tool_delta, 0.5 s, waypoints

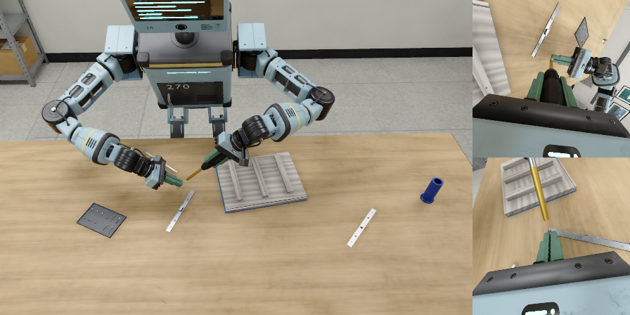R -209 1045 851, 77 63 3, 4 0 -100, 2. L -82 935 857, -71 71 -3, -71 -71 -3, 29. Base. Camera 1871, 0 73 68, 100 0 0

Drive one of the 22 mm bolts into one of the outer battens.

R515498505500500500499 L500500499500500500471 B500500500
